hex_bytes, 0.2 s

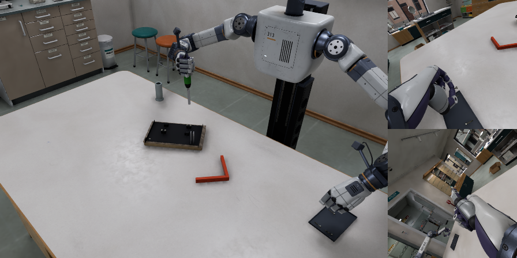R 20 473 1084, 81 -9 -58, -59 0 -81, 0, tips 54 100 78, 23 34 62, 5 29 64, -11 31 70, -28 42 75. L 428 756 635, -19 94 29, 88 3 47, 0, tips 18 -40 105, 19 -52 107, 7 -45 63, -10 -43 56, -22 -42 51. Base. Camera 856, 0 59 81, 100 0 0

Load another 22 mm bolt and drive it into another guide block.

97085E8727BF876824FFF80080080080080080080080080080080080080080080091A78C79089B890759FFF800800800800800800800800800800800800800800800800800800
